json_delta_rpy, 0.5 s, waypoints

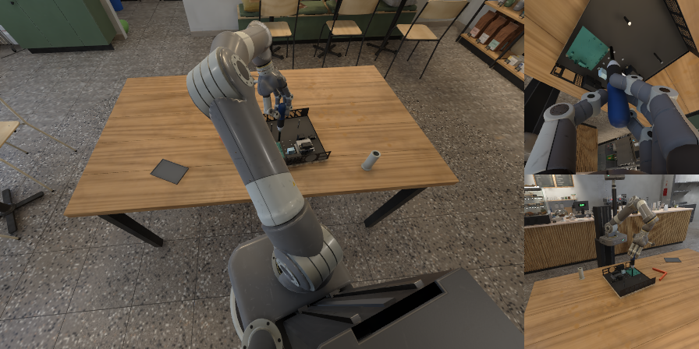R 614 -195 211, -27 -26 -93, 48 -87 10, 25, tips 0 -16 175, 30 5 173, 0 32 180, -30 9 175. Base. Head -22 57. Camera 5 130 781, 51 -20 -84, -37 -93 0

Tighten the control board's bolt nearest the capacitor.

{"arm": {"position": {"x": -0.1, "y": 0.3, "z": 0.9}, "rotation": {"roll": 0.0, "pitch": 0.1, "yaw": 0.0}, "grip": 0.07, "thumb": {"thumb_x": 0.0, "thumb_y": 19.6, "thumb_z": -9.1}, "index": {"index_x": 0.0, "index_y": -0.1, "index_z": 0.0}, "middle": {"middle_x": 0.0, "middle_y": -32.9, "middle_z": -10.9}, "ring": {"ring_x": 0.0, "ring_y": -2.2, "ring_z": -0.7}}, "head": {"pan": 0.1, "tilt": 0.0}}
